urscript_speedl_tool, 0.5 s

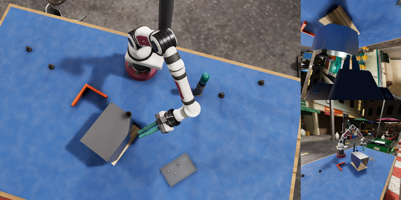R -48 1101 201, -79 54 -29, 34 -1 -94, 6. Camera 1307, -1 95 30, 100 1 0

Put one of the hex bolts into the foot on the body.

speedl(in_tool([-0.064, -0.085, 0.009, 0.07, -0.38, 0.03]), a=5)
rq_move(243)
